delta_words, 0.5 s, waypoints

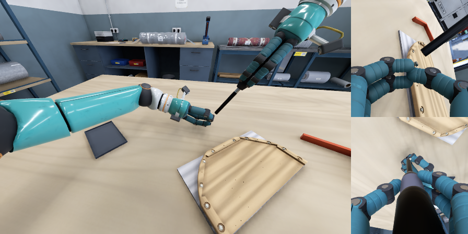R 190 97 304, -47 88 4, -50 -23 -84, 19, tips 0 -18 145, 12 18 147, -12 18 146. L 120 237 304, 93 31 -17, 13 -74 -66, 0, tips 0 5 129, 12 -3 130, -12 -3 130. Base. Head 12 36. Camera 298, 0 59 81, 100 0 0

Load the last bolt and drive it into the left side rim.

R left 6 down 8 near 4 close 15t500529484i500472487m500479491 L up 1 near 1 open 1t500495497i500504498m500503499 B500500500 E500500
